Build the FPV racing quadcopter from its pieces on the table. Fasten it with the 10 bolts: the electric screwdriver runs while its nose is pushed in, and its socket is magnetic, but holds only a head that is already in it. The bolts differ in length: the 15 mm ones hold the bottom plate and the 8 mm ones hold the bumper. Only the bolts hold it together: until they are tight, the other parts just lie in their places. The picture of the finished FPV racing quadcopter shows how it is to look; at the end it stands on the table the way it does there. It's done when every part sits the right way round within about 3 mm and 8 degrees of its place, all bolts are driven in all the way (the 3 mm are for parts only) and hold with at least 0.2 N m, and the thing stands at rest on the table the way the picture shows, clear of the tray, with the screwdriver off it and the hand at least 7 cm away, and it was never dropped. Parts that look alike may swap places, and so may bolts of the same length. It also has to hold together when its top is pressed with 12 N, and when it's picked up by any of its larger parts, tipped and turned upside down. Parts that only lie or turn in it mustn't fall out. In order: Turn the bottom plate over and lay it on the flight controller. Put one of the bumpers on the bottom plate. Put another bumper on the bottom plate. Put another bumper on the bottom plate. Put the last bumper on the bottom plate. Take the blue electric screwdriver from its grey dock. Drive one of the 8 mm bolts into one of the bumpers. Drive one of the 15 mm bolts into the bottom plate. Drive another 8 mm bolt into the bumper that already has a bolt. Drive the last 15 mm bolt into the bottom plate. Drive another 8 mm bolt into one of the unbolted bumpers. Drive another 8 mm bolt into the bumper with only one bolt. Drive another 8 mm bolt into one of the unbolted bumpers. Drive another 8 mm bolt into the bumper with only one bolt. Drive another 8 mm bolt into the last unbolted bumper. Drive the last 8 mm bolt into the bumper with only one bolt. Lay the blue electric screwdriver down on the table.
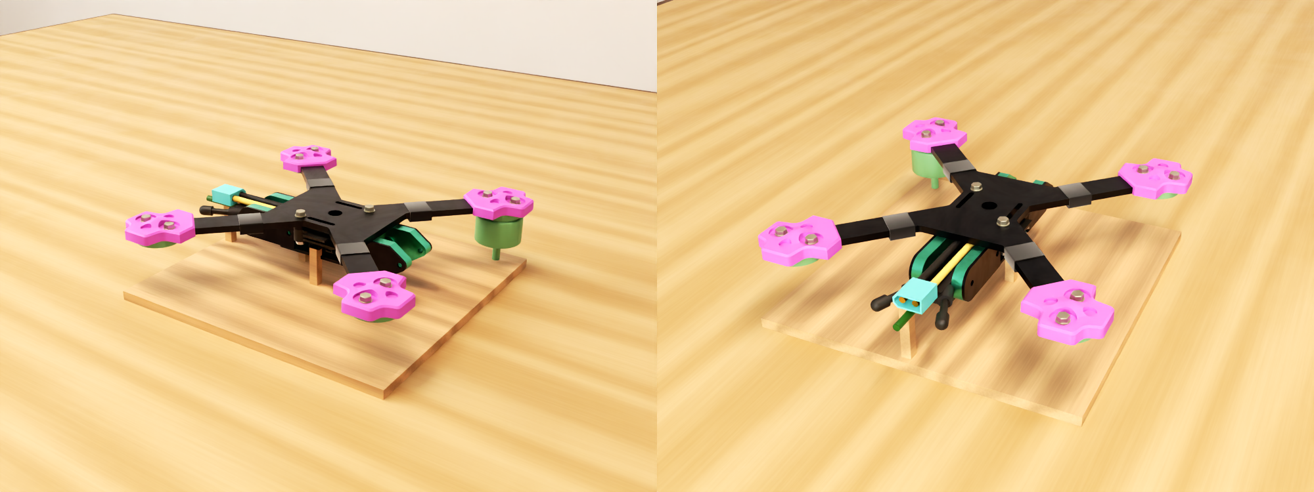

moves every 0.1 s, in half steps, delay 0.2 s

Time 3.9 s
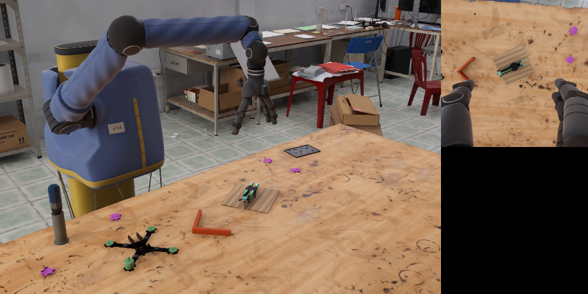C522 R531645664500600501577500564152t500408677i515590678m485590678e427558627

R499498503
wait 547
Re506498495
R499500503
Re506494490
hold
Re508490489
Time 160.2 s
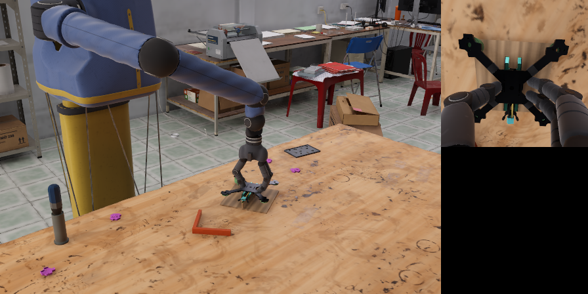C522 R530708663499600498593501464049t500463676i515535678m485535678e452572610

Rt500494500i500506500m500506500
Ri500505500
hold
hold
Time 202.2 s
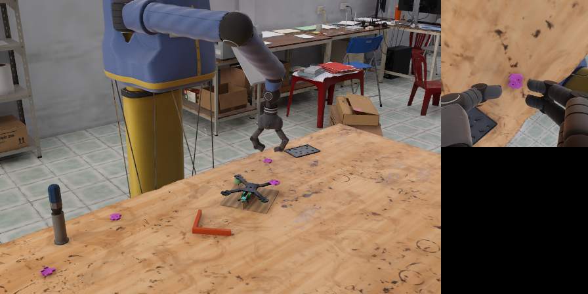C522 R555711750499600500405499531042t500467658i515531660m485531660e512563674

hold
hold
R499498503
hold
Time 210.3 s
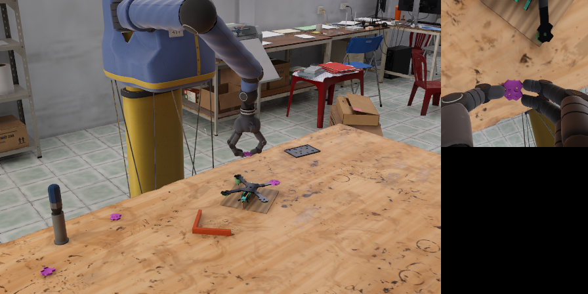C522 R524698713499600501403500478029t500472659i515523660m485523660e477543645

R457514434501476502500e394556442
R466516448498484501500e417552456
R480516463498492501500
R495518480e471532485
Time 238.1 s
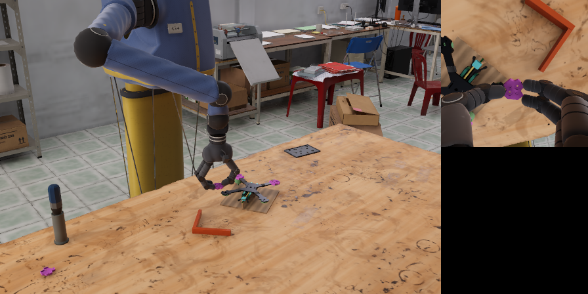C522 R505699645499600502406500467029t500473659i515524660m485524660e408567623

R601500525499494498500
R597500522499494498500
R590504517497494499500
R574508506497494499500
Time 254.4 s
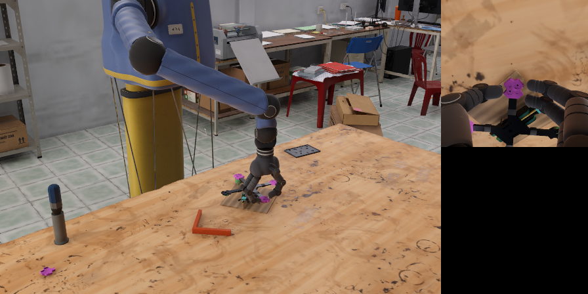C522 R539710639501600502409502459040t500468659i515531660m485530660e442574629

R504456503
R504454503
R502456504
R501470502
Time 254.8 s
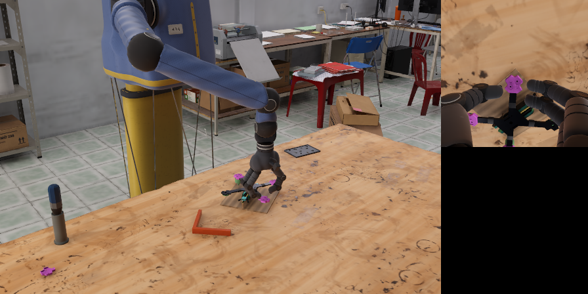C522 R539702639501600502409502459040t500468659i515531660m485530660e441569628

R499486503
hold
hold
hold
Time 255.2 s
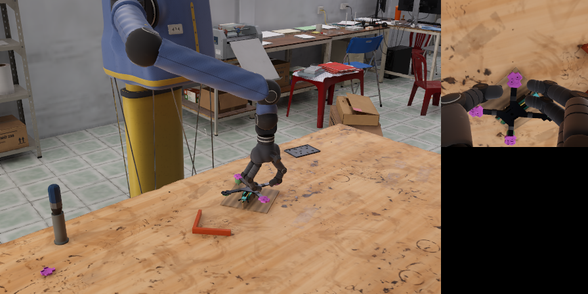C522 R539697639501600502409502459040t500468659i515531660m485530660e440567628

B500499500
B500495500
B500490500
R498498501 B500484500
B500478500
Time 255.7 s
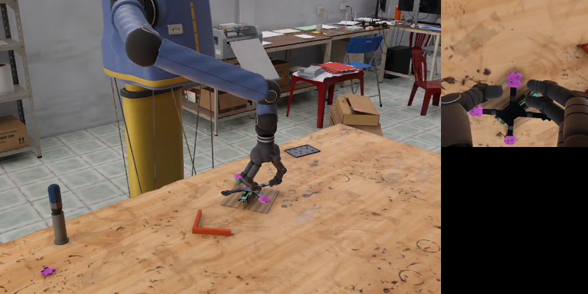C522 R538697638501600502409502459040t500468659i515531660m485530660e438567626

B500472500
B500467500
B500462499
B500458499
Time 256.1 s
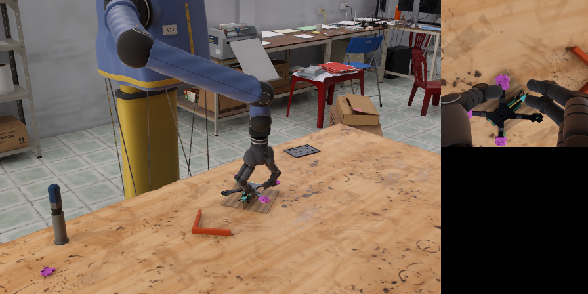C522 R531697632501600502409502459040t500468659i515531660m485530660e430567619

B500454499
B500451500
B500448500
B500446499
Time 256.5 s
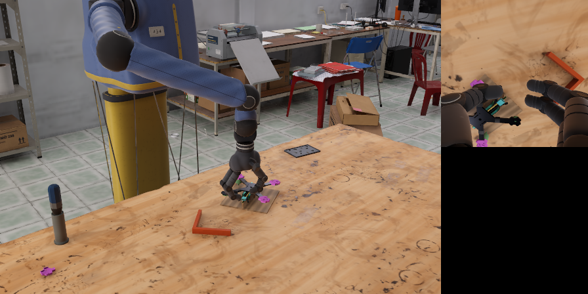C522 R516697620501600502409502460040t500468659i515531660m485530660e415567607

B500445499
B499444499
B499444499
B500445499
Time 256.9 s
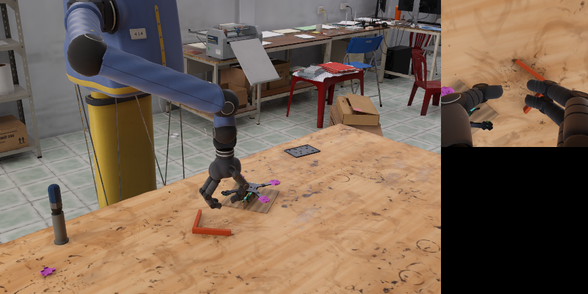C522 R499697605501600503409502460040t500468659i515531660m485530660e397567592

B500446499
B500448500
B500450500
B500454499
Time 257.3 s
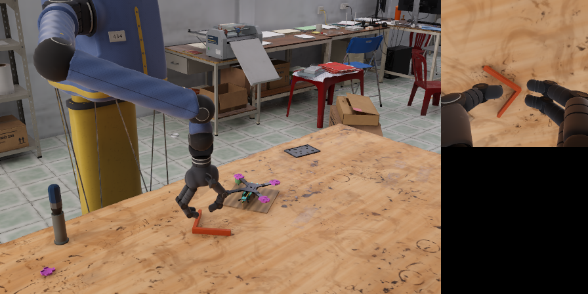C522 R481697590501600503408502460040t500468659i515531660m485530660e379567577

B500458499
B500462500
B500467500
B500472500
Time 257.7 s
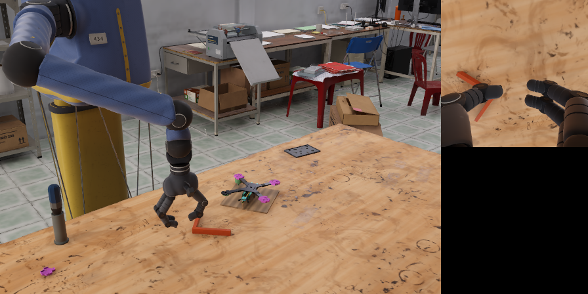C522 R464697576501600503408502460040t500468659i515531660m485530660e365567566

B500477499
B500483500
B500489500
hold
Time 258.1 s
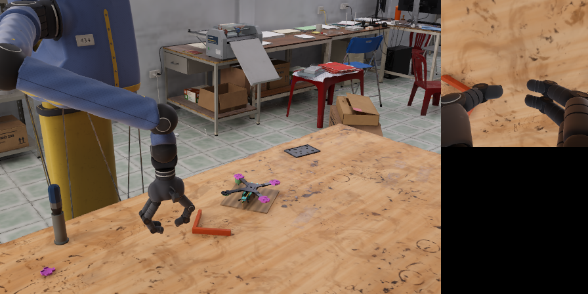C522 R457697570501600503408502460040t500468659i515531660m485530660e357567559

hold
hold
hold
hold
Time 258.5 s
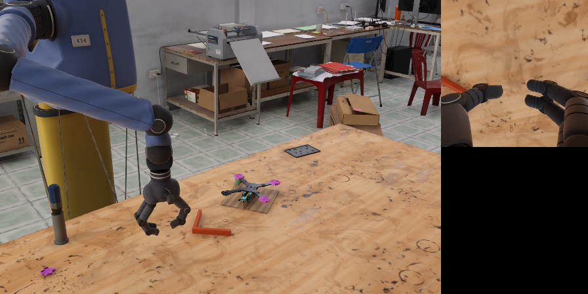C522 R456697569501600502408502460040t500468659i515531660m485530660e356567558

hold
hold
hold
hold
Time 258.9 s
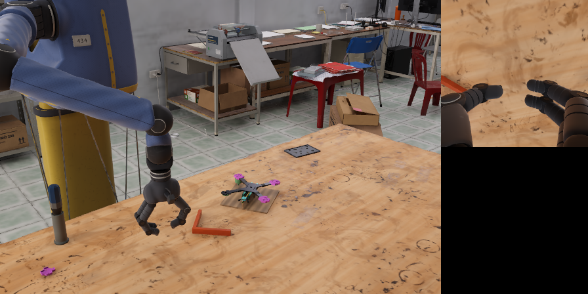C522 R456697569501600503408502460040t500468659i515531660m485530660e356567558

hold
hold
hold
hold
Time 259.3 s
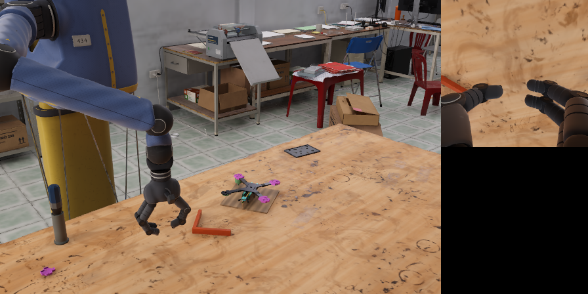C522 R456697569501600502408502460040t500468659i515531660m485530660e356567559

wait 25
R496498502500504500500
R489498501500512500500
R481500498500524500500
R471500494500538500500
R462502494500548500500t500499500i500501500m500502501
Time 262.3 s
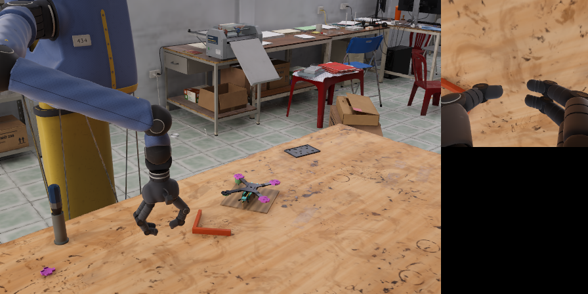C522 R454698569501600502405502468040t500468659i515531660m485530660e354568558

R457502494500554500500
R454502491498558501500m500501500
R454502491498558501500
R454502491500558500500
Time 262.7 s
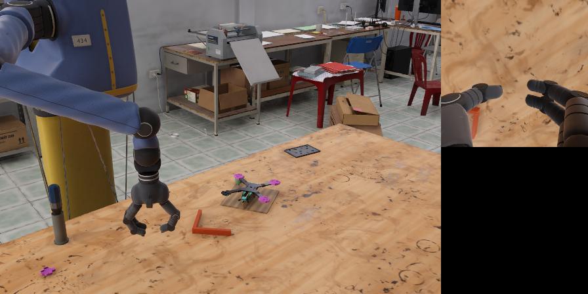C522 R445699567501600502400501507041t500467659i515531660m485531660e344572556

R453502489500560500500e454512496
R453502489501560502500
R451500490501560502500
R453500494500558500500
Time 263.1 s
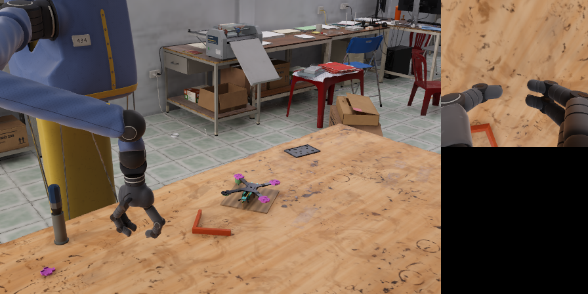C522 R433700564501600501415500553041t500467659i515531660m485531660e334574555

R452498492500558500500
R451500490501560502500
R453502489501560502500
R456500488500558500500
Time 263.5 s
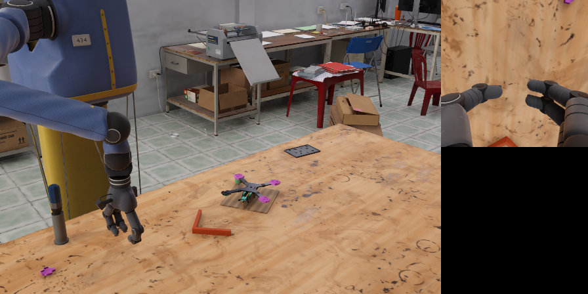C522 R424700562501600501442500581041t500467659i515531660m485531660e323577555

R455502490500558500500e459506502
R453502489501558502500
R456500488501558502500
R455502486500560500500
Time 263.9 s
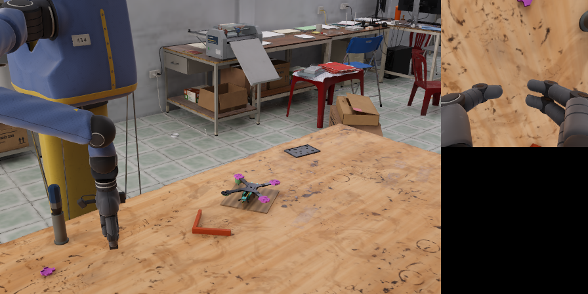C522 R415701559501600500481500598041t500467659i515531660m485531660e313578556

R455502490498560501500
R452502492498560501500
R455500490500558500500
R453502489502558499500e456502506
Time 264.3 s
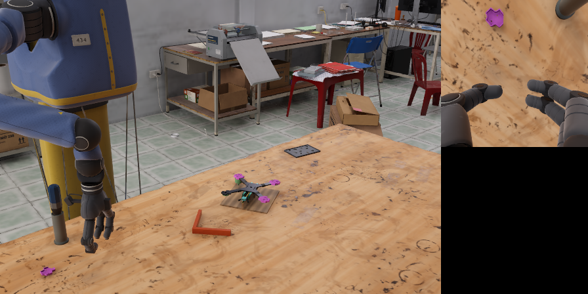C522 R405702556500600500525500597042t500467659i515531660m485531660e304581557

R453502489500558500500
R453500489500560500500
R451500490501560502500
R452502492501558502500
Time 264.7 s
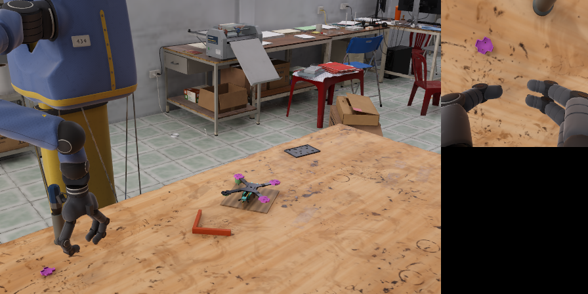C522 R393703553500600500568500573042t500467659i515531660m485531660e294581558

R454502491500558500500
R454504491500558500500
R452502492500560500500e455500513
R454502493500558500500
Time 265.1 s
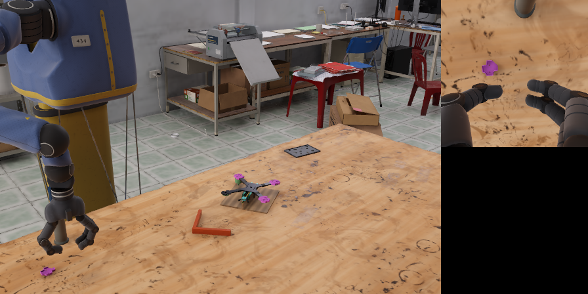C522 R385704551499600501590500543042t500467659i515531660m485531660e284582561

R454506493500556500500
R461510492500552500500
R467508491500544500500
R477510493500532500500
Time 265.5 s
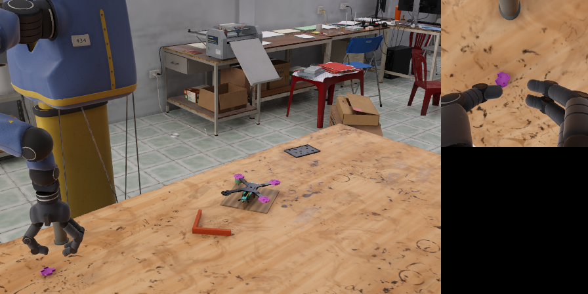C522 R375706549499600501600501502042t500467659i515531660m485531660e276583564

R483512497500520500500
R488514499500512500500
R494520501
R496522502e503506501
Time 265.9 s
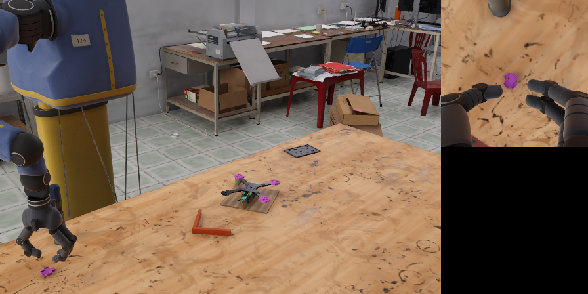C522 R371709548499600502599501484042t500467659i515531660m485531660e273584565

R499512503
R501500502497500499500
hold
hold
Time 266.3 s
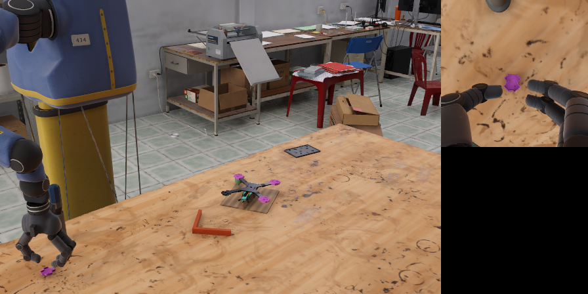C522 R371712548499600501599501484042t500467659i515531660m485531660e273584565

hold
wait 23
R499498503
R495510503
R491524504500502500500
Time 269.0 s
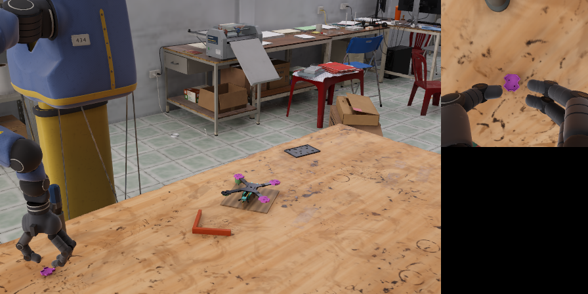C522 R371712548500600501599500484042t500467659i515531660m485531660e273584565

R489530505
R493528503
R495522504
R497514504
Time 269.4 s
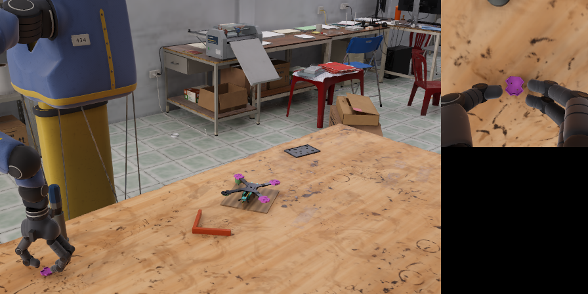C522 R369719548500600501599500483042t500467659i515532660m485531660e273587566

R499508503
R501506502
hold
hold
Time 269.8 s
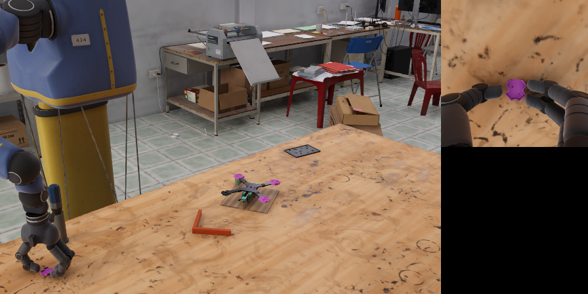C522 R369721548500600501599500483041t500467659i515531660m485531660e273588566

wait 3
Rt500509500i500492500m500492500
Rt500513500i500488500m500488500
R501498502i500488500m500489500
Rt500498499i500500499m500501500
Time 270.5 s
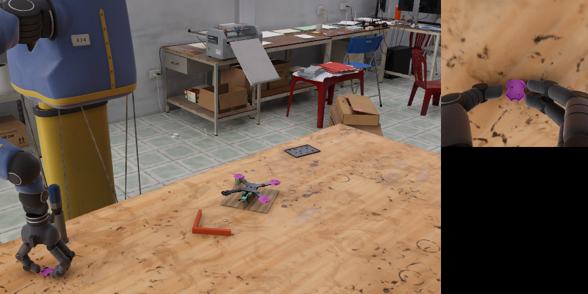C522 R369721548500600501599500483033t500472659i515528660m485527660e273588566

Rt500499497i500500498m500502498
Ri500501498
Rt500504499i500497499m500498499
hold
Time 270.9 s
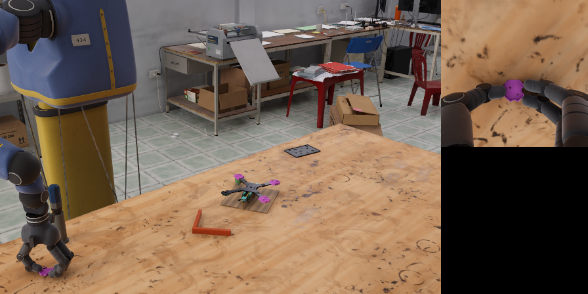C522 R369722548500600501599500483030t500473658i515525660m485525659e273589566

Rt500503500
hold
hold
hold
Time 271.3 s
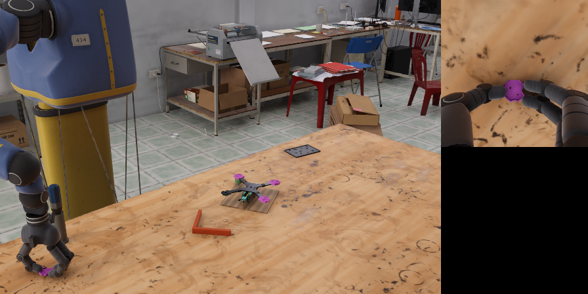C522 R369722548500600501599500483028t500474658i515525660m485524659e273588566

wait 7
Ri500498500
hold
hold
Rm500498499
hold
hold
R502494504
R501486502
R501476502
R504466505
R510456506
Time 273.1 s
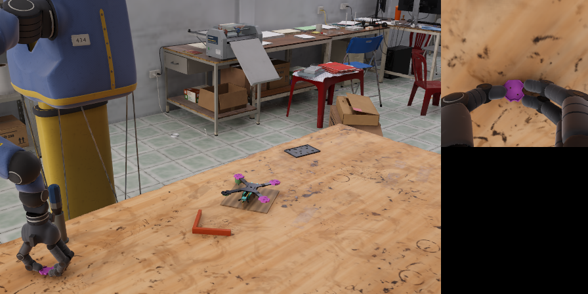C522 R369719548500600501599500483028t500474658i515525660m485524659e273588566

R520444508i500497499e507478492
R527430514
R534414519
R540408523
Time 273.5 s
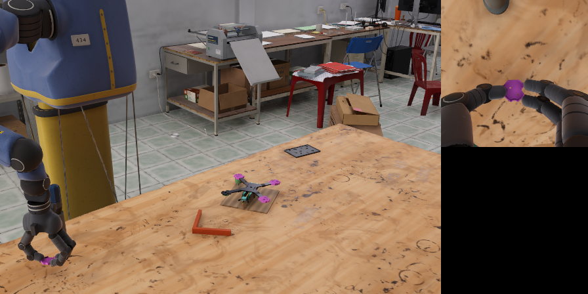C522 R373708549500600500599500483028t500474658i515525660m485524659e273583565

R546410522
R553418523501498502500
R563424525e554478478
R573432527e567470477
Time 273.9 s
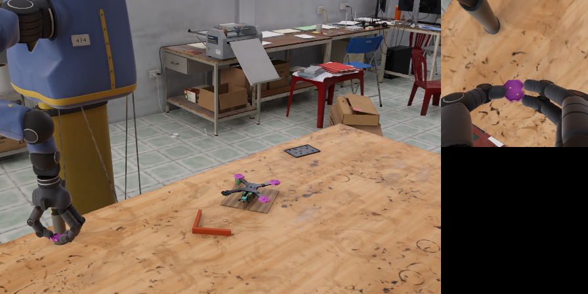C522 R382690554500600500599500484028t500474658i515525660m485524659e278578562

R579444531e578452473
R585458534e590434474
R592472538e601428476
R596480538e613422481
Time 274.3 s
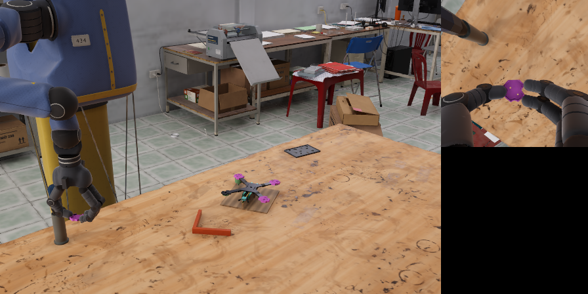C522 R398679560499600501599501484028t500474658i515525660m485524659e295569557

R596496543e616438488
R600494541e610462494
R595504541500498500500m500498499
R591500536504498498500e593488504
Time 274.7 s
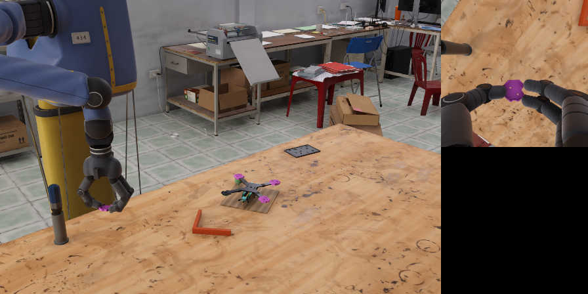C522 R422678568499600501599501484028t500474658i515525660m485524659e319555554

R579490531510500497500e573474505
R567494528520500495500
R566500526533500495500
R579492522543500493500e540530505
